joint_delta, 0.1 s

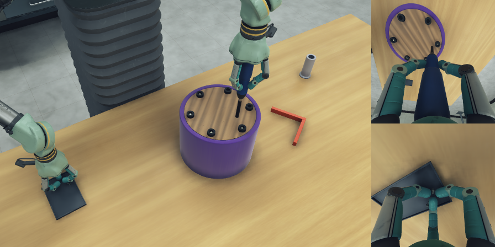R joints 57 55 -99 85 -126 62 78, 426 -387 4, 0 0 -100, -54 84 0, 11, tips 0 -14 133, 12 7 133, -11 6 132. L joints 102 15 -105 55 -105 103 51, 642 130 367, 2 -3 -100, 71 71 -1, 21, tips 0 19 147, 19 -12 147, -12 -6 146. Torso joints 482. Base. Camera 1130 -340 973, -56 34 -76, 51 86 0

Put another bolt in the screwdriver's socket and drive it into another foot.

R497498501495501497499501t500500500i499500500m500500500 L501500500499500501499485t500474484i471521478m528514478 B500500500
